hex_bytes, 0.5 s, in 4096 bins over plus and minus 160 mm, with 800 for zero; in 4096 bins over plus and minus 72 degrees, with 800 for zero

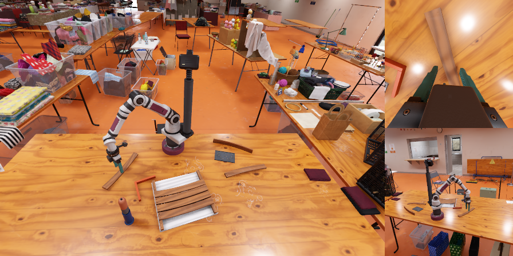R -426 929 730, 1 100 1, -74 0 68, 56. Camera 979, 3 62 78, 100 -5 0

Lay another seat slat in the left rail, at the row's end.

71B85F7C87F07F1C344CF
